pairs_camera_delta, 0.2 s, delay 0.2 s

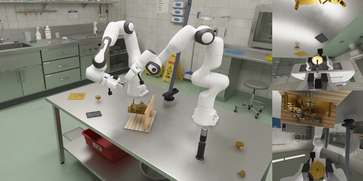R -105 -39 1650, 94 34 1, 10 -30 95, 30. L -68 -76 1630, -63 68 37, -27 25 -93, 13. Camera 858, 3 -92 -39

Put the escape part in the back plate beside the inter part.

R: position x=+0 y=+0 z=+0 rotation rx=+0.0 ry=+0.0 rz=-0.1 grip=-6 | L: position x=-3 y=+8 z=+3 rotation rx=+0.4 ry=+0.2 rz=+0.2
